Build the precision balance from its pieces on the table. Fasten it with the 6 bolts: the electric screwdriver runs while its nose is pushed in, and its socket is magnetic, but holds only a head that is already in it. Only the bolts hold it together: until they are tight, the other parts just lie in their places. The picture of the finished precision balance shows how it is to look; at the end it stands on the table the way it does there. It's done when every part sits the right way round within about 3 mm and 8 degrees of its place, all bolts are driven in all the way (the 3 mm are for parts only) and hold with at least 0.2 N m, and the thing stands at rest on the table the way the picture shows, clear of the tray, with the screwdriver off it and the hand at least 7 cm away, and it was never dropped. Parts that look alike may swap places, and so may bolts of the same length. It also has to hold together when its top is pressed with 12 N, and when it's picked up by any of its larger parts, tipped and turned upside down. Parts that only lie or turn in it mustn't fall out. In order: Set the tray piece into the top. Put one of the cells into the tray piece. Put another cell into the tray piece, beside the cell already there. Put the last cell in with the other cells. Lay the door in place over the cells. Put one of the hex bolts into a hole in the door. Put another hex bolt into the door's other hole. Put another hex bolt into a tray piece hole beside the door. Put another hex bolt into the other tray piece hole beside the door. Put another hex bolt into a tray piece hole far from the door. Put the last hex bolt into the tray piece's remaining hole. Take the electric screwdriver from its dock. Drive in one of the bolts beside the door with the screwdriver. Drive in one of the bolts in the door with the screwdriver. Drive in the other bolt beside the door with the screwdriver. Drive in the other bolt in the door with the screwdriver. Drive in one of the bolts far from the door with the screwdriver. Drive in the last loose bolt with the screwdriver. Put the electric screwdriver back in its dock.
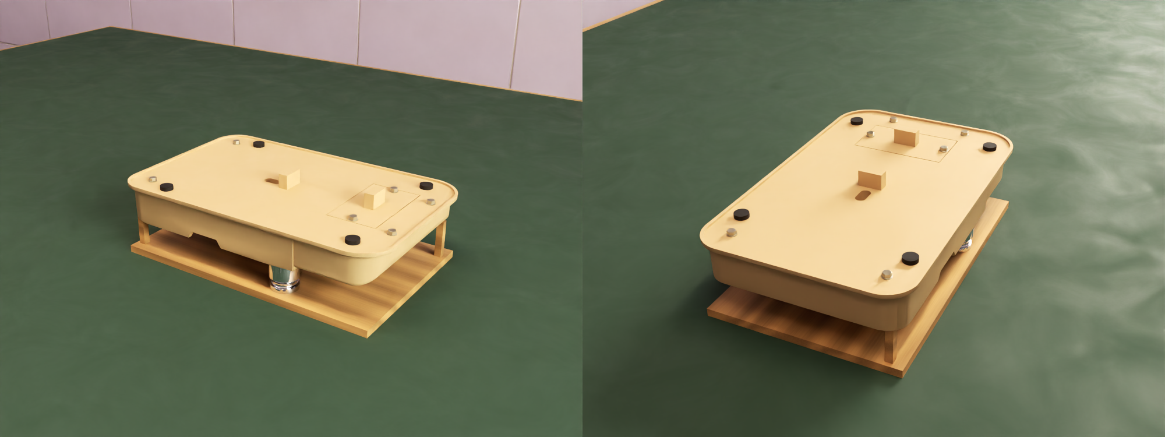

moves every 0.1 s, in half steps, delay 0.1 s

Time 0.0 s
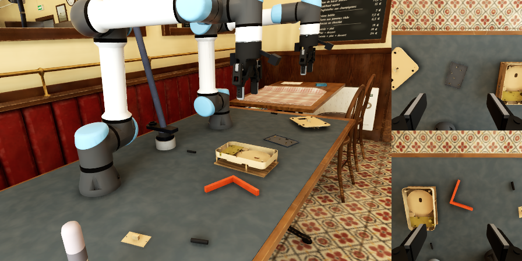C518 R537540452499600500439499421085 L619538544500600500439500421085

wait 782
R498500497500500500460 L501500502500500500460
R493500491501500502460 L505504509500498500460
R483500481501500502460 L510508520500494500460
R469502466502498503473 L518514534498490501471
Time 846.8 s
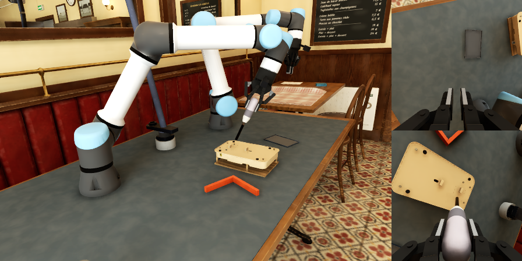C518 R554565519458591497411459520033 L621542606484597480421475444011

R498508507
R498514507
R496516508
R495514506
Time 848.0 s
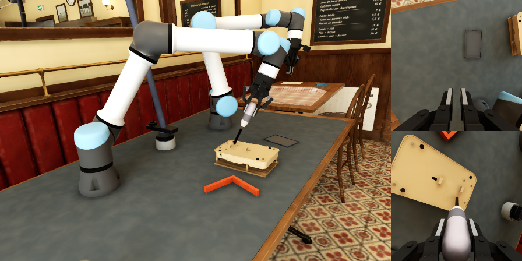C518 R552571520458591497411459520033 L621542606484597480421475444011

hold
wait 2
R500500500
R498504501
R496506501
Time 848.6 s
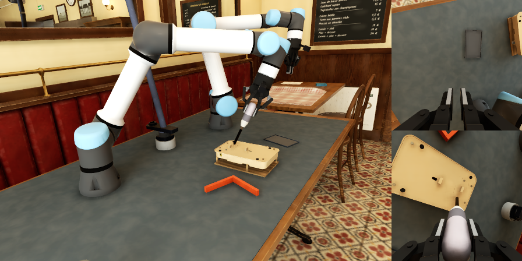C518 R552571520458591497411459520033 L621542606484597480421475444011

R494508499
hold
R497508500
hold
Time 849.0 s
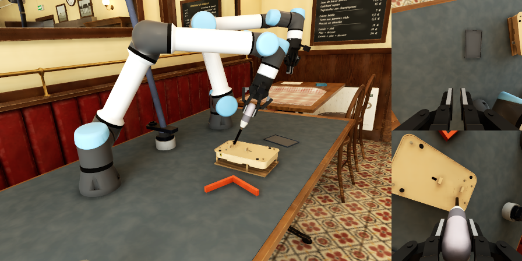C518 R551571521458591497411459520033 L621542606484597480421475444011

hold
hold
hold
hold
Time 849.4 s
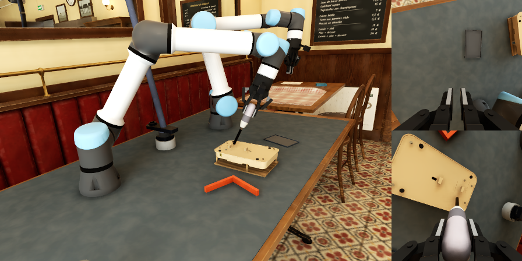C518 R551571521457590497411459520033 L621542606484597480421475444011

hold
hold
hold
R497508500
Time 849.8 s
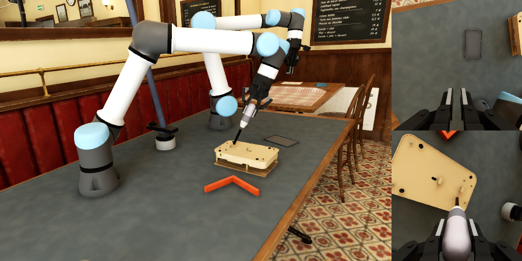C518 R551572521458590497411459520033 L621542606484597480421475444011

hold
R498506501
R496506501502500499500
R482500499500500487500
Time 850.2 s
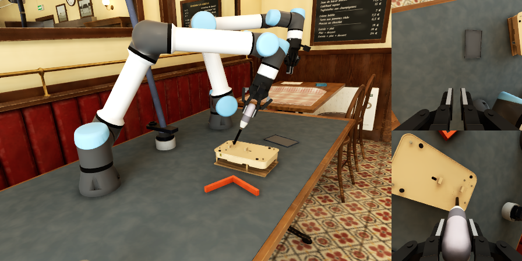C518 R551572521457590497411459520033 L621542606484597480421475444011

R466496498502500476500
R460496498501500472500
R459498496502500470500
R459500496502500470500
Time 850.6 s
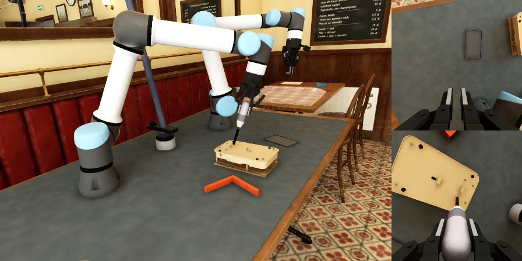C518 R545570520474597499405475519033 L621542606484597480421475444011

R458502497502500470500
R460504498500500470500
R465506497500500474500
R480506497499500486500
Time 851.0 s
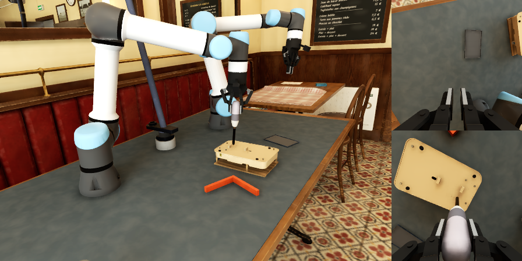C518 R536568520496600501402496519033 L621542606484597480421475444011

hold
R500508500
hold
R499508498
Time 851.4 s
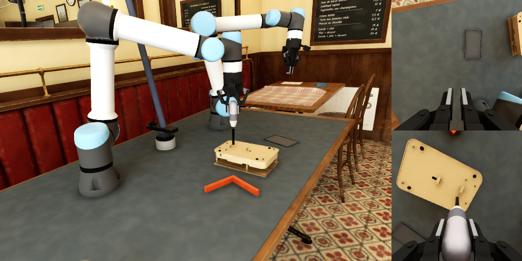C518 R535568520500600501402500519033 L621542606484597480421475444011

hold
hold
hold
hold
